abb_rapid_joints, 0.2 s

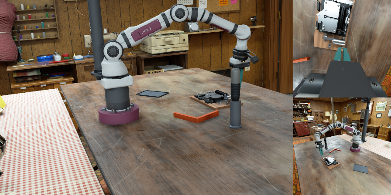R joints 14 59 57 -11 79 -137, 520 -81 79, -1 19 -98, 99 11 1, 6. Camera -315 -1402 450, 29 92 -25, 95 -32 -7
MoveAbsJ [13.6,59.5,57.2,-11.2,79.0,-137.1], vmax, fine, tool0;
g_MoveTo 6.4;

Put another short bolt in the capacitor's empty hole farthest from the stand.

MoveAbsJ [14.5,63.8,55.2,-9.4,76.6,-138.0], vmax, fine, tool0;
